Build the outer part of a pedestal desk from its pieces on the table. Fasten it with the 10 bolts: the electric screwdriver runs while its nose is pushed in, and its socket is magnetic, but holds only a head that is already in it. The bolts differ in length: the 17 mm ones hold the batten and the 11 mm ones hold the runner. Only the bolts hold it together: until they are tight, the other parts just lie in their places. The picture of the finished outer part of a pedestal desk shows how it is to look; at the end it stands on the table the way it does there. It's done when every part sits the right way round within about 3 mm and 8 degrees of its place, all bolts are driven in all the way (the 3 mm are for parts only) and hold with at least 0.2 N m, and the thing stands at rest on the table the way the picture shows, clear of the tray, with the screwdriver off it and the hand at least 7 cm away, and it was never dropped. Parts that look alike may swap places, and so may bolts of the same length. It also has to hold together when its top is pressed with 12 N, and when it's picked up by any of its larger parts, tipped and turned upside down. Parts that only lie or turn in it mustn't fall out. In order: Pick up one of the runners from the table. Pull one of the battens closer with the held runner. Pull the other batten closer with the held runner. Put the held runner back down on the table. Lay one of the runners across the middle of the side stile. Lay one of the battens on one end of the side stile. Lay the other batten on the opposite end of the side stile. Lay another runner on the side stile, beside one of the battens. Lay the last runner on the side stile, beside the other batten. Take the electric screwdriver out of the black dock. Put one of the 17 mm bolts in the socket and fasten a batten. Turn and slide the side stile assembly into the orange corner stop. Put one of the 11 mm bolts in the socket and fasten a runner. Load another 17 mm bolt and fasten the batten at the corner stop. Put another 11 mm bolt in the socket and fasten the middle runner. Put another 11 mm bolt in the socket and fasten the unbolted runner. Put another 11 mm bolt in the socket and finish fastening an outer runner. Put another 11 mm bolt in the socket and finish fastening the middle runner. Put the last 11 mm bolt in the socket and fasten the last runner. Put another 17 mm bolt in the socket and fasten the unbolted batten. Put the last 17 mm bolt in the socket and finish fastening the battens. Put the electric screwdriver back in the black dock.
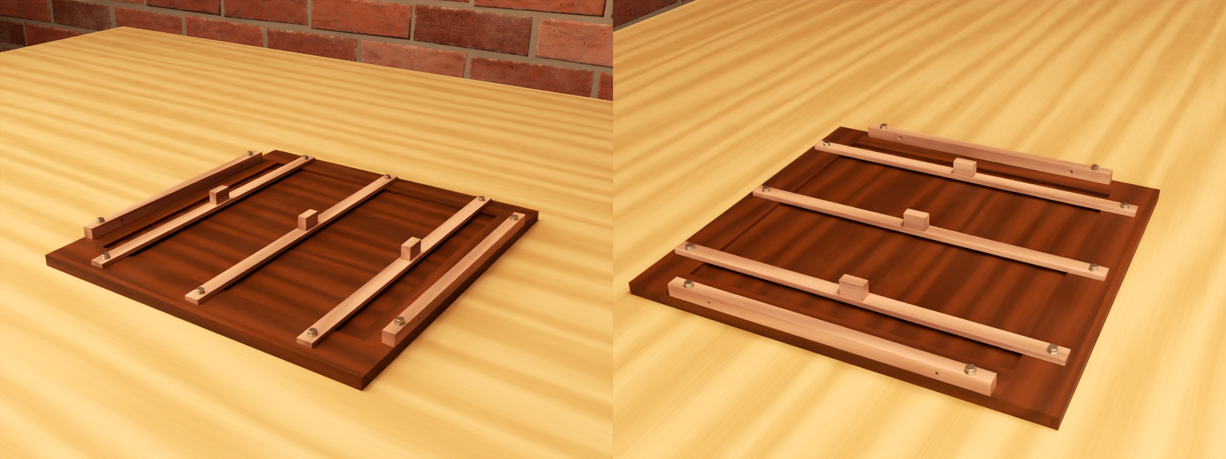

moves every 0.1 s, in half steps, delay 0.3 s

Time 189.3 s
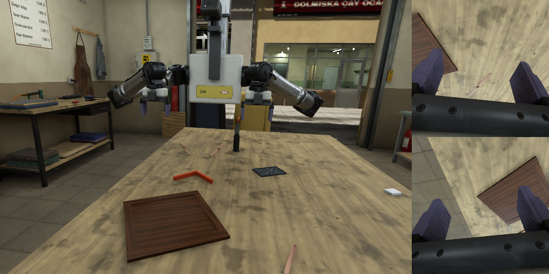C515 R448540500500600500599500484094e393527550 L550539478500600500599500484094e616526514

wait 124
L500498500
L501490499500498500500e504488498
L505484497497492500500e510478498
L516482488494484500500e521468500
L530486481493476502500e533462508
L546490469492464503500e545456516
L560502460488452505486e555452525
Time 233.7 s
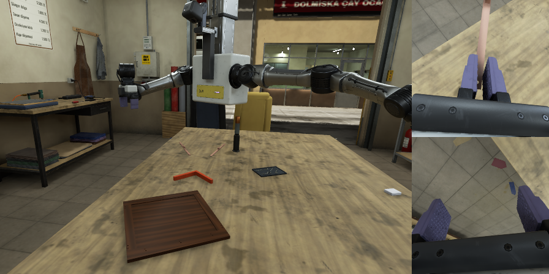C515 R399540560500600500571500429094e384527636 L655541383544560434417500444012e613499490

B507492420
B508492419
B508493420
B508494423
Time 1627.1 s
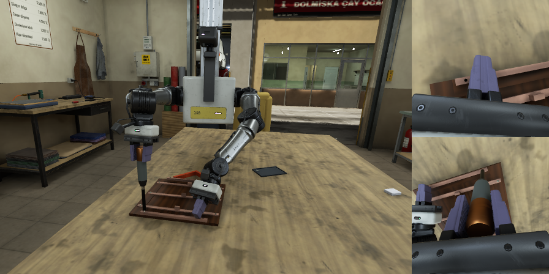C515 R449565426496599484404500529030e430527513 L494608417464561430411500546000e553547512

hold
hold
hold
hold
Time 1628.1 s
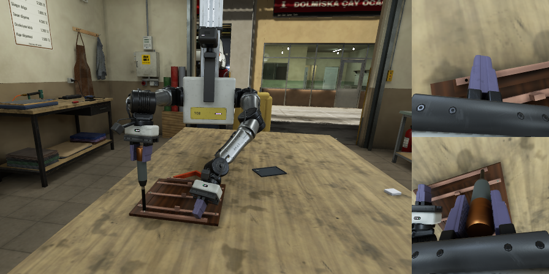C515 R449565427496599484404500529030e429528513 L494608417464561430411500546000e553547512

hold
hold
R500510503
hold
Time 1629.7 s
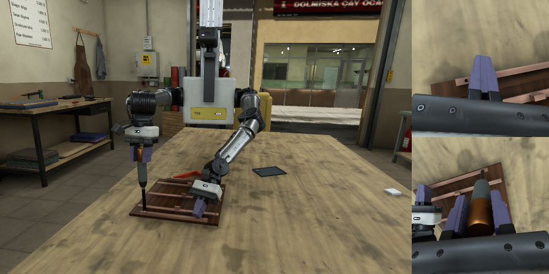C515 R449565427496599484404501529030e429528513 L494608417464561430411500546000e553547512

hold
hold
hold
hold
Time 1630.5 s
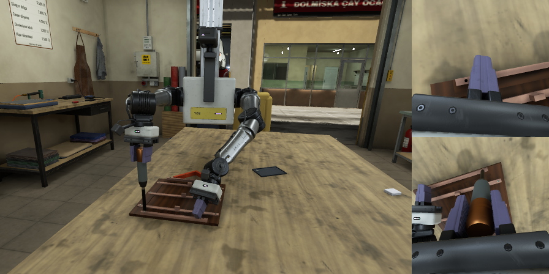C515 R449565427496599484404501529030e429528513 L494608417464561430411500546000e553547512

hold
hold
hold
hold
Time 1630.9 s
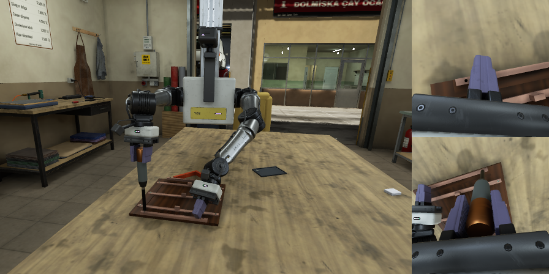C515 R449565427496599484404501529030e429528513 L494608417464561430411500546000e553547512

hold
hold
hold
hold
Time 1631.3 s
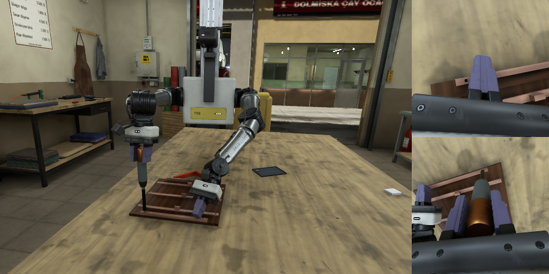C515 R449565427496599484404501529030e429528513 L494608417464561430411500546000e553547512

hold
hold
R499506501
R499502501
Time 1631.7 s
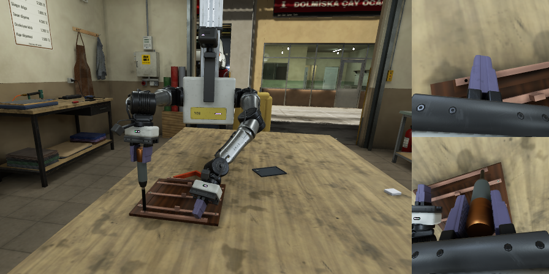C515 R449565427496599484404501529030e429528513 L494608417464561430411500546000e553547512

R500500503
R500500503
hold
R499502501
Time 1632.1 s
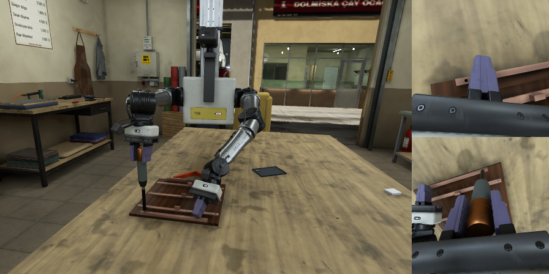C515 R449565427496599484404501529030e429528513 L494608417464561430411500546000e553547512

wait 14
R500500503
R499500504
R501500508
R500500506
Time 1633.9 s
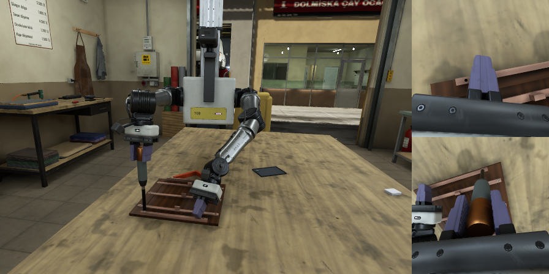C515 R449565427496599484404501529030e429528513 L494608417464561430411500546000e553547512

R497500495
hold
R504500501
R505500507
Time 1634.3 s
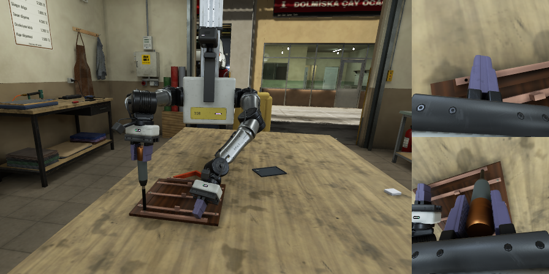C515 R449565427496599484404501529030e428528513 L494608417464561430411500546000e553547512

R496500502
R494500498
R503502500
R509502505
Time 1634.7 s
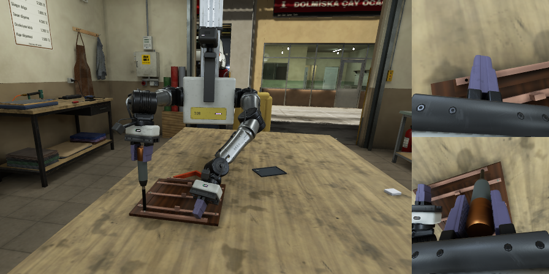C515 R449565427495599484404500529030e428528513 L494608417464561430411500546000e553547512

R503500503
R497500500
hold
hold
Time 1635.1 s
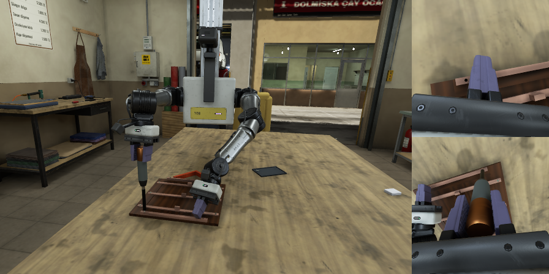C515 R450565427495599484404500529030e429528513 L494608417464561430411500546000e553547512

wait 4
R499502501
hold
hold
hold
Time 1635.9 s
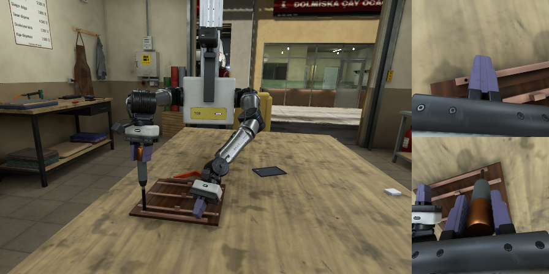C515 R449565427496599484404501529030e429528513 L494608417464561430411500546000e553547512

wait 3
R500506500
R500510500
R500512500
hold
hold
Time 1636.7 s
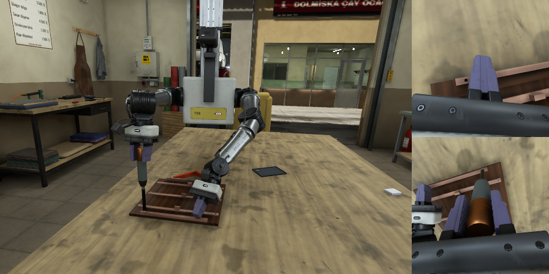C515 R449565427496599484404501529030e429528513 L494608417464561430411500546000e553547512

R500510503
hold
hold
hold
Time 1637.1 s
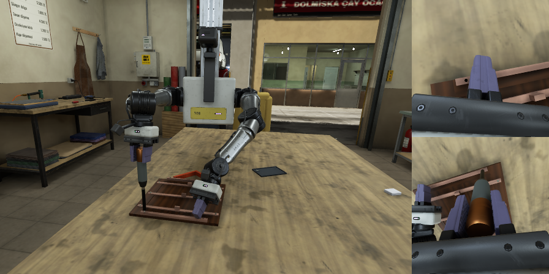C515 R449565427496599485404501529030e429529513 L494608417464561430411500546000e553547512

hold
hold
R499510501
hold
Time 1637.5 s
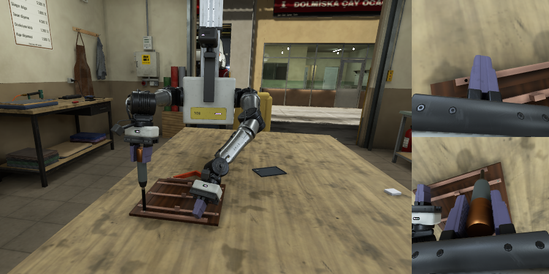C515 R449566427496599484404501529030e429529513 L494608417464561430411500546000e553547512

hold
R501510501
hold
hold
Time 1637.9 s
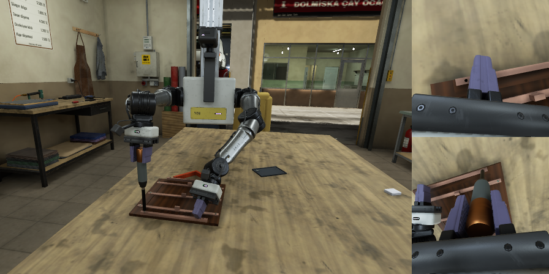C515 R449566427496599484404501529030e429529513 L494608417464561430411500546000e553547512

hold
hold
hold
Re511540499
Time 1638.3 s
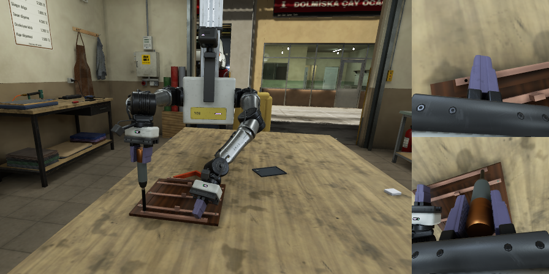C515 R449566427496599485404501529030e429529513 L494608417464561430411500546000e553547512

R499510501
hold
hold
R499508501
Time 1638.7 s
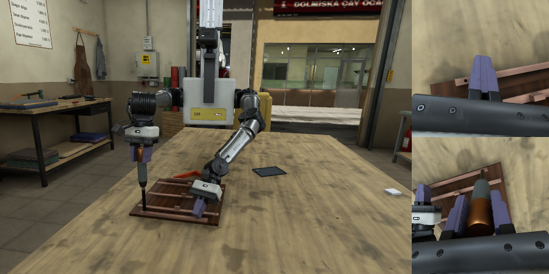C515 R449566427496599485404500529030e431534512 L494608417464561430411500546000e554547511

R499508501
hold
hold
R499510501
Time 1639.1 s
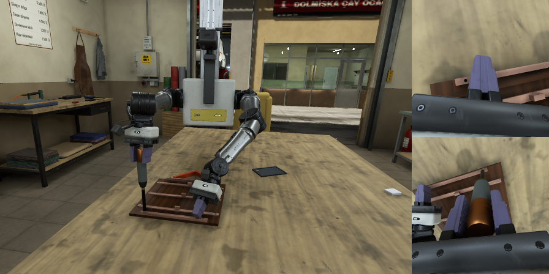C515 R449566427496599484404501529030e430533512 L494608417464561430411500546000e554547511

hold
hold
hold
R501510501
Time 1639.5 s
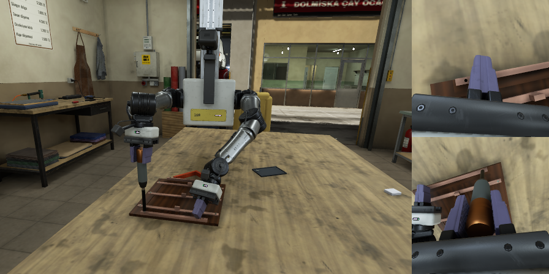C515 R449566427496599484404501529030e430534512 L494608417464561430411500546000e554547511

hold
R499510501
R499510501
hold
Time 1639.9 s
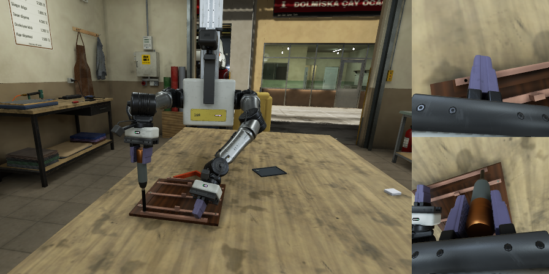C515 R449566427496599485404500529030e431534512 L494608417464561430411500546000e554547511

hold
hold
R499510501
hold
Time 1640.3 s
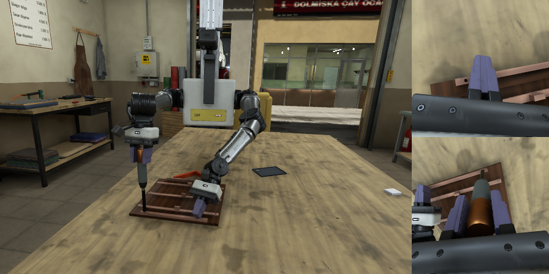C515 R449566427496599485404501529030e430534512 L494608417464561430411500546000e554547511

hold
R499510501
hold
hold
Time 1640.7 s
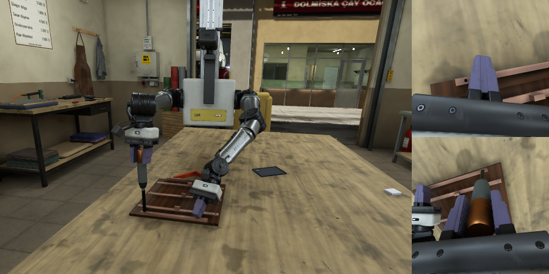C515 R449567427496599485404501529030e430534512 L494608417464561430411500546000e554547511

R500510503
hold
R499510501
hold
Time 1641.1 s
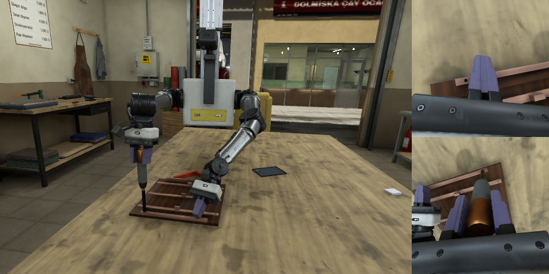C515 R449567427496599484404501529030e430534513 L494608417464561430411500546000e554547511

hold
R501510501
hold
hold
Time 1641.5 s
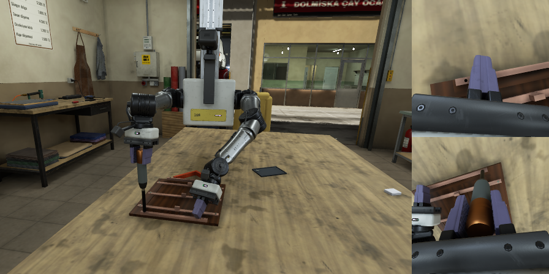C515 R449567427496599484404501529030e430534513 L494608417464561430411500546000e554547511

R499510501
hold
hold
hold
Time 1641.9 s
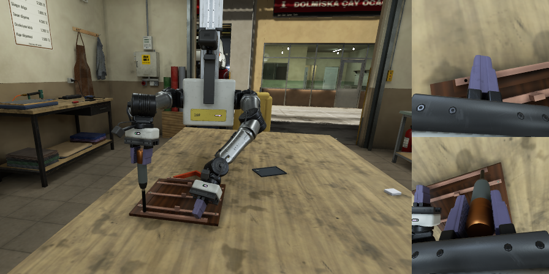C515 R449567427496599485404500529030e431534512 L494608417464561430411500546000e554547511

hold
R499510501
hold
hold
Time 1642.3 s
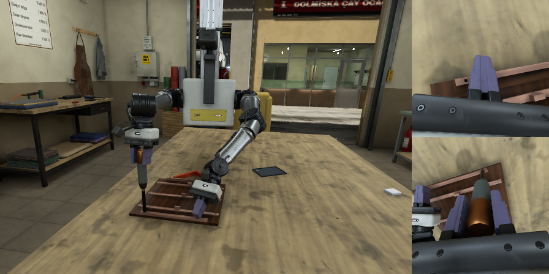C515 R449567427496599485404501529030e430534512 L494608417464561430411500546000e554547511

hold
R499510501
hold
R499510501
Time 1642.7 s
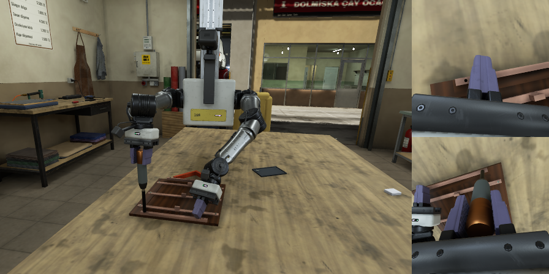C515 R449567427496599485404501528030e430534512 L494608417464561430411500546000e554547511

hold
hold
hold
hold
hold
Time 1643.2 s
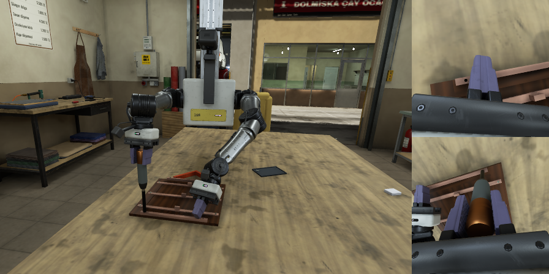C515 R449567427496599485404501529030e430534513 L494608417464561430411500546000e554547511

hold
hold
hold
hold
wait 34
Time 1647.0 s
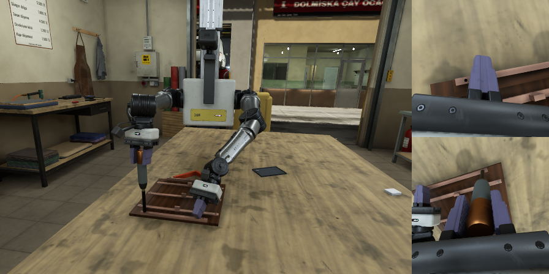C515 R449567427496599485404501529030e430534513 L494608417464561430411500546000e554547511

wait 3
R501506501499500501500
R507500504498500506500
R525500508495500517500
R543502512493500529500
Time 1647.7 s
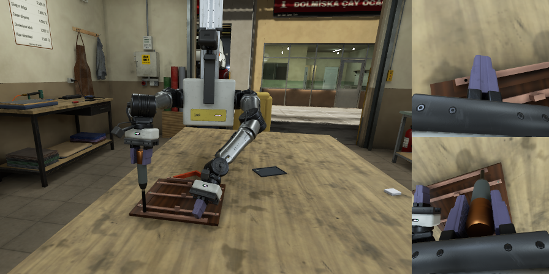C515 R449567427496599484404500529030e430534513 L494608417464561430411500546000e554547511

R552508514492500536500
R552512517492500536500
R551516515491500535500
R551520515491500535500
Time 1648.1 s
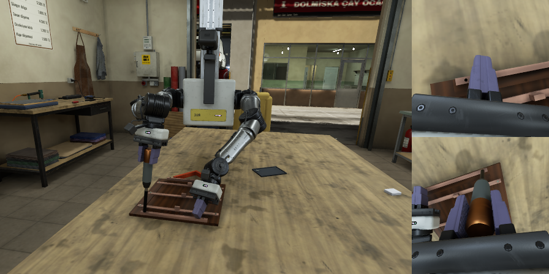C515 R457567429479596480405485529030e434535512 L495608417464561430411500546000e554547511

R551522515492500536500
R548522513494500534500
R530508508497502521500
R510492504
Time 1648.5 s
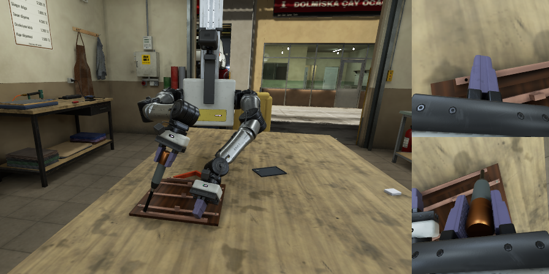C515 R468570432456586474412464530030e442536511 L495608417464561430411500546000e554547511

R499484501
hold
R501498499499500501500
R503500500
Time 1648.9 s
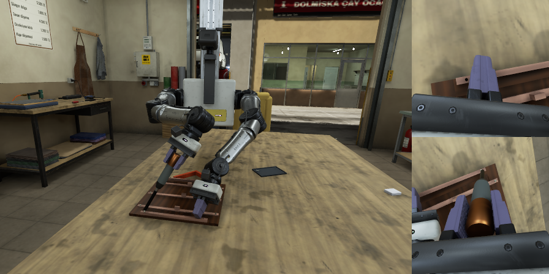C515 R472570433448581474416456532030e448536511 L494608417464561430411500546000e554547511

hold
hold
R497492500 L499496501
R500478500e499476499 L501482501e500480500
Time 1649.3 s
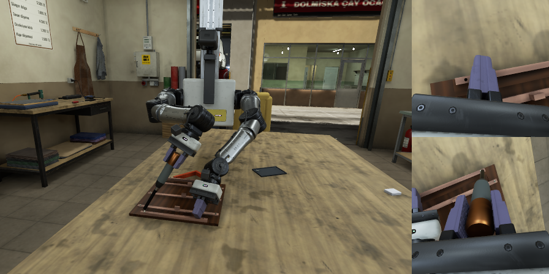C515 R472570433447581473416456532030e448536511 L494608417464561430411500546000e554547511

R500460500e500456500 L500464500e499462501
R501446499e500444500 L500446497e499448501
R500442497e500442500 L500442497e499444501
R500438500e500438500 L500438500e499438501
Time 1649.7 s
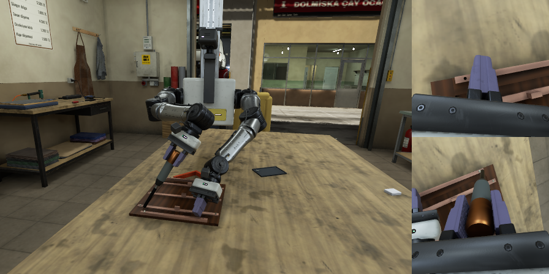C515 R472566433447581473416456532030e448532511 L495604418464562430411500546000e554543511

R500438500e500438500 L501442501e499440501
R500446500e500446500 L500448500e497448503
R500460500 L501460499e497462503
R500478500 L500478500
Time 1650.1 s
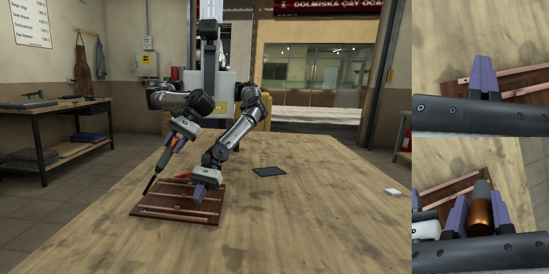C515 R472553433447581473416456532030e448519511 L494592418464562430411500546000e555531511

hold
hold
hold
hold
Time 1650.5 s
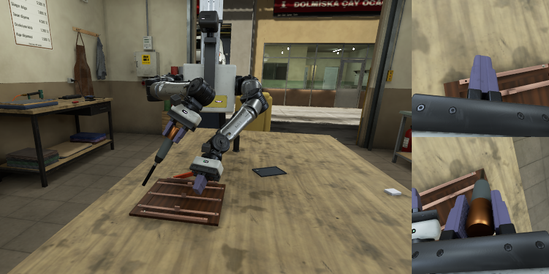C515 R472548433447581473416456532030e448514511 L494587418464562430411500546000e554525511

hold
hold
B500500508
B500501523
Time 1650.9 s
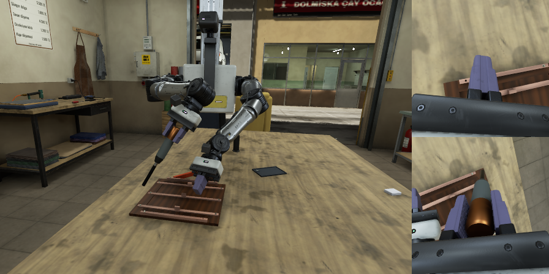C515 R472548433447581473416456532030e448514511 L494587418464562430411500546000e555525511

B501502541
B501503556
B501504564
B501504565
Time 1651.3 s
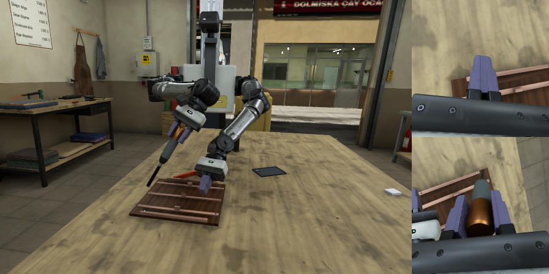C515 R482548431449581470415456527030e454514508 L506587417468562428409500541000e561525514

B501503559
B500502546
B500501528
hold
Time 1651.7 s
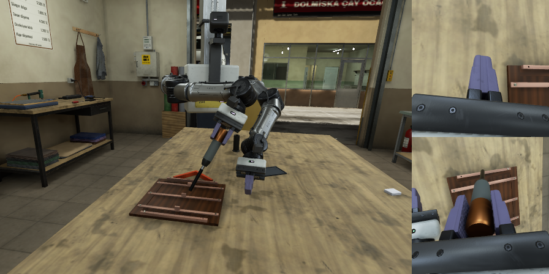C515 R518548429455581462411456511030e476514500 L544587420482562423403500523000e580525525

hold
hold
hold
hold
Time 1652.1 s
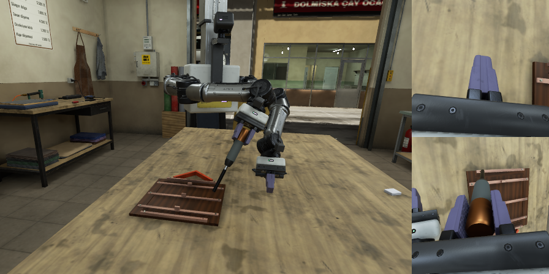C515 R527548430457581459411456507030e482514498 L553587422485562423402500519000e584525529

hold
hold
hold
hold
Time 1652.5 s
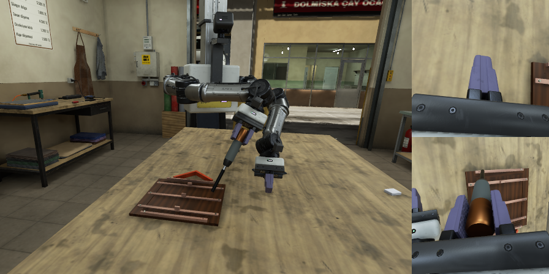C515 R527548430457581459411456507030e482514498 L553587422485562423402500519000e584525529

hold
hold
hold
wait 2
L501500501
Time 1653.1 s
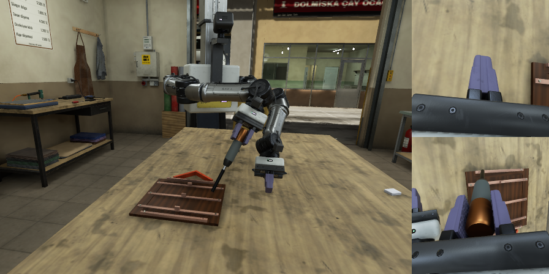C515 R527548430457581459411456507030e482514498 L553587422485562423402500519000e584525529

L502502510503498503500
L504504520507498504514
L505508537512496508508
L506510553518494510509
L509514575523490513500
L511514587526488515504
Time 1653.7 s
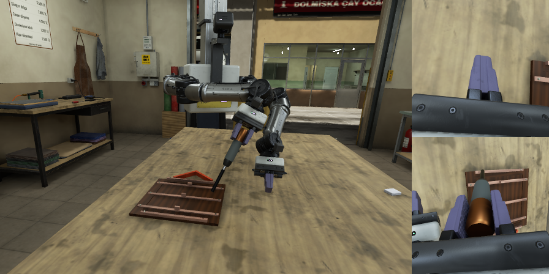C515 R527548430457581459411456507030e482514498 L554587425485564425402498518000e589523529

L513518597529486515500
L513520600532486515500
L510520600532484515500e555478525
L512518598532484515500
